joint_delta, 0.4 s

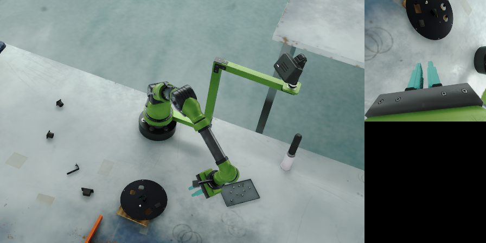R joints -41 44 18 80 -61 104 -114, 309 288 855, -1 -51 -86, -55 -71 43, 16. Camera 1297 494 2383, -64 -19 -75, -37 92 9

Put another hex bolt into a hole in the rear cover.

R529478621560595321431503
